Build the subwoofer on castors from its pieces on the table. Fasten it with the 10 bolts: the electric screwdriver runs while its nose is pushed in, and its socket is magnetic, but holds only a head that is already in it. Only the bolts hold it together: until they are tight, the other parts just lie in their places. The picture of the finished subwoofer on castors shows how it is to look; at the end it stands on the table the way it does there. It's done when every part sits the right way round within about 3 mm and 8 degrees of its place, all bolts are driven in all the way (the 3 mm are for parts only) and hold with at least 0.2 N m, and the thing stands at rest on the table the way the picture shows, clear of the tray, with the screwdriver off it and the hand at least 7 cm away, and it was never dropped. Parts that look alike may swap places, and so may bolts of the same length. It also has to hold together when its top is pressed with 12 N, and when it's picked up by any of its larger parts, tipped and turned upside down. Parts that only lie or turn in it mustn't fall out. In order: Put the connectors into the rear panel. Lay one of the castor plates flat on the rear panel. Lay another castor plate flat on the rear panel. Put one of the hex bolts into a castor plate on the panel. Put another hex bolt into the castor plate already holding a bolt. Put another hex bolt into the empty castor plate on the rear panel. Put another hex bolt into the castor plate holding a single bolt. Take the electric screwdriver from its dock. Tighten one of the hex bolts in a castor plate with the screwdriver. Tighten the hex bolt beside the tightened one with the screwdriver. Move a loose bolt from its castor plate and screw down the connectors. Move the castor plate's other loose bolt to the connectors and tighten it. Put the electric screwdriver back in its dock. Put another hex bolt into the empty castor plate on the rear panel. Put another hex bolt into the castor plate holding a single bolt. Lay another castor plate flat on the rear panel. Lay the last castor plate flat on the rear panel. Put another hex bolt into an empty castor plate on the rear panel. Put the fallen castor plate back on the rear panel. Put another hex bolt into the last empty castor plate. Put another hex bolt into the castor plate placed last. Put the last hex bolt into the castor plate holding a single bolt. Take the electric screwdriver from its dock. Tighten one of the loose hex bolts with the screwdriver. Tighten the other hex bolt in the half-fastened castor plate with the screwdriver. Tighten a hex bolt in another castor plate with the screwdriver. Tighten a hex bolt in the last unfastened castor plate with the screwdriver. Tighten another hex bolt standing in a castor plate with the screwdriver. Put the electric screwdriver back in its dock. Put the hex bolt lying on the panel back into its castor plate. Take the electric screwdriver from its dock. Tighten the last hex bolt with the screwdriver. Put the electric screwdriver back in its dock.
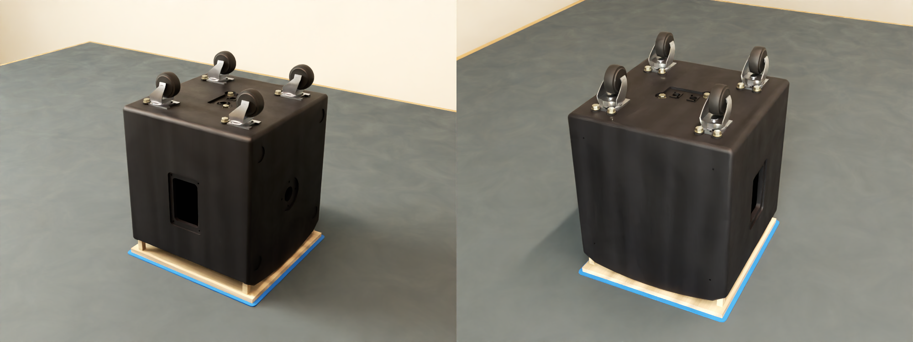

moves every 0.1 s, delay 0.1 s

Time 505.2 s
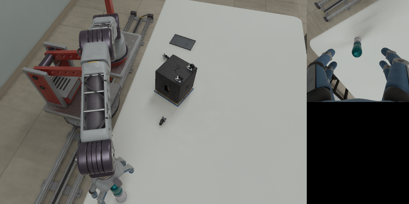C558 R467690290500600500563500578119t519434648i518568647m482569647r482432647e454629384

Rt500496500
hold
Rt500498500
hold
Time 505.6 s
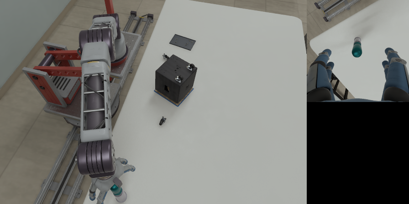C558 R467690290500600500563500578126t519426647i518575647m482574647r482426646e454629384

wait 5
Rt500501500i500499500r500501500
R500503500t500505500i500495500m500496500r500505500
R500506500t500508500i500492500m500492500r500508500
R499514499t500510499i500490499m500490500r500510500
R498523498t500510499i500490499m500490499r500511500
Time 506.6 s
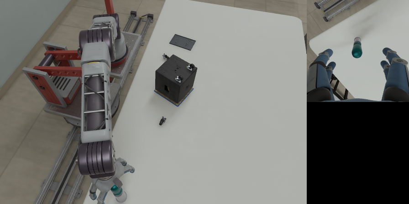C558 R467692290500600500563500578120t519432647i518568647m482568647r482433647e454629384

R498530499t500508500i500490500m500490500r500511500
R500530501t500507500i500490500m500489500r500511500
R500528501t500505500i500489500m500489500r500511500
R499527501t500506500i500489500m500488500r500511500
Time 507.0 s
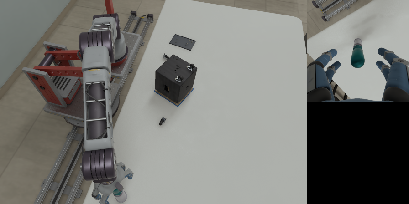C558 R467703290500600500562500578097t519443647i518555647m482555647r482446647e454630383

R499527501t500506500i500489500m500489500r500512500
R500526500t500508500i500489500m500488500r500512500
R500522499t500508500i500489500m500490500r500505500
R500516499t500509500i500495500m500495500r500505500
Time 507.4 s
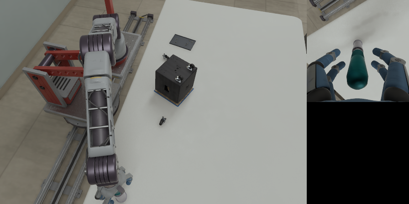C558 R466715290500600500562500578076t519451647i518542647m482541647r482459647e454632382

R500508499t500509500i500495500m500496500r500504500
Rt500509500
Rt500501500i500494500m500494500r500505500
Rt500500499r500505500
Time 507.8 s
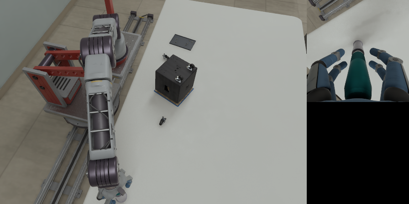C558 R466718290500600500562500578059t519462647i518537647m482536647r482463647e454634381

Rt500500499
R500500500t500504500i500502500m500502500r500499500
R500502500
R500503500r500497500
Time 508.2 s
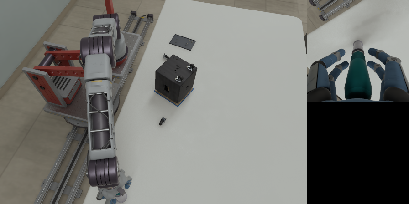C558 R466718290500600500562500578055t519463646i518534647m482533647r482466647e454634381

R500504500m500502500
R500504500
R500504499
R500504499
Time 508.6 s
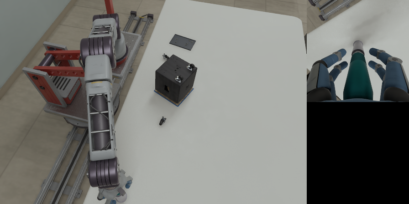C558 R466719290500600500562500578055t519464647i518536647m482536647r482464647e454634381

R500504500
R499504501
R500500500
hold
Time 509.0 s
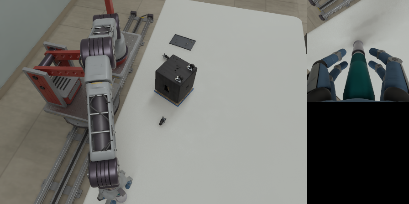C558 R466720290500600500562500578055t519464647i518536647m482536647r482464647e454635380

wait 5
Rt500503500i500496500m500496500r500503500
Rt500507500i500493500m500493500r500507500
Rt500510500i500490500m500490500r500510500
Rt500511500i500488500m500489500r500512500
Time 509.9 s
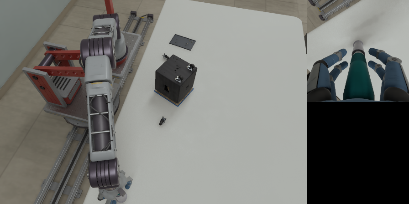C558 R466720290500600500562500578050t519467647i518533647m482533647r482466647e454635380

Rt500511500i500488500m500488500r500512500
Rt500511500i500488500m500488500r500512500
Rt500508500
Rt500507498i500490497m500490497r500510497
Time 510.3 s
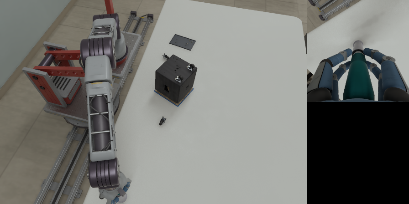C558 R466720290500600500562500578023t519481647i518520647m482520647r482480647e454635380

Rt500514494i500479491m500480491r500520491
Rt500520490i500469483m500470484r500529484
Rt500520489i500469482m500471483r500528484
Rt499519490i500469483m500471484r500528485
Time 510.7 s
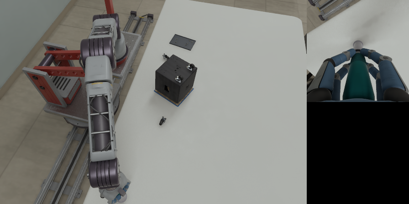C558 R466720290500600500562500578008t519489645i518513646m482512645r482489644e454635380

Rm500472484
Rt499518491
hold
Rt499517491i500471484m500473485r500526485
Rt499516492i500472485m500474486r500525486
Rt499515493i500473486m500475487r500524487
Ri500474486m500476487r500523487
hold
Rt499514493i500475487m500477488r500522488
Rt499513494i500476488m500478489r500521489
Ri500477489m500479490r500520490
Rt499512494i500478489m500480490r500519490
hold
Rt499511495i500479490m500481491r500518491
hold
hold
Ri500480490m500482491r500517491
Rt499510495
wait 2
R499498500
R499495500t499511495
R499491500r501518491
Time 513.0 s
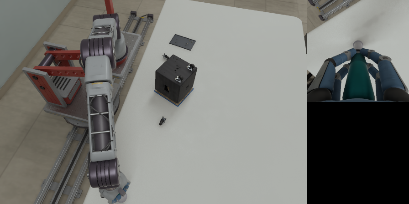C558 R466720290500600500562500578007t519489645i518512646m482511645r482490645e454635380

R500484500r501518491
R500476499i501480490r501518491
R499472499i501480490m501482491r501518491
R498472500i501480490m501482491r501518491
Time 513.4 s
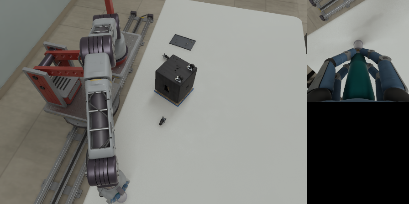C558 R466714290500600500562500578007t519489645i518512646m482511645r482490645e454633381

R500471501i501480490m501482491r501518491
R501470501i501480490m501482491r501518491
R501470501i501480490m501482491r501518491
R500470503i501480490m501482491r501518491
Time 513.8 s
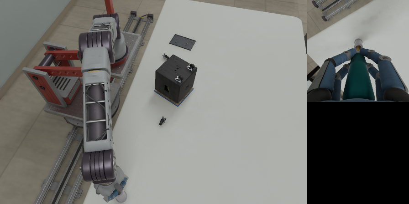C558 R466702290500600500562500578007t519489645i518512646m482511645r482490645e453630383

R501471505i501480490m501482491r501518491
R503472510i501480490m501482491r501518491
R508474518i501480490m501482491r501518491
R513474527i501480490m501482491r501518491
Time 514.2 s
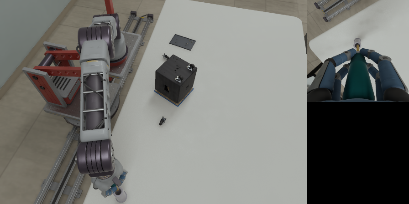C558 R466691292500600500563500578007t519489645i518512646m482511645r482490645e453626385

R518476535i501480490m501482491r501518491
R520477540i501480490m501482491r501518491
R522478542i501480490m501482491r501518491
R523479542i501480491m501482491r501518491
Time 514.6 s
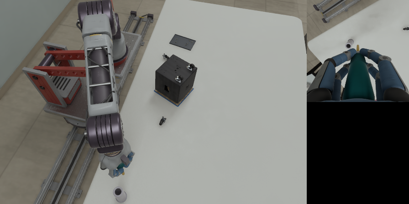C558 R473681306500600499562501578007t519489645i518512646m482511645r482490645e455610398

R524482542i501481491m501482491r501518491
R523484543i501481491m501482491r501518491
R521488542i501481491m501482491r501517491
R521492543i501481491m501482491r501517491
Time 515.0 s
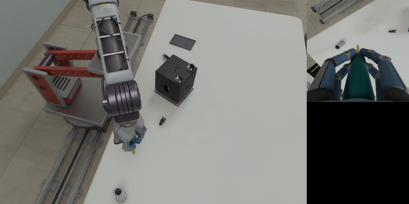C558 R483674323500600499562501578007t519489645i518512646m482511645r482490645e458597414

R523495546t499510495i501481491m501482491r501517491
R525495548i501481491m501482491r501517491
R525496546i501481491m501482491r501518491
R524497545t499511495i501481491m501482491r501518491
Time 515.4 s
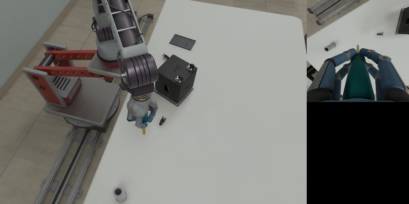C558 R492671343500600499562501578007t519489645i518512646m482511645r482490645e459588429

R523496546i501481491m501482491r501518491
R522494547i501481491m501482491r501518491
R522492547i501481491m501482491r501518491
R522491547i501481491m501482491r501518491
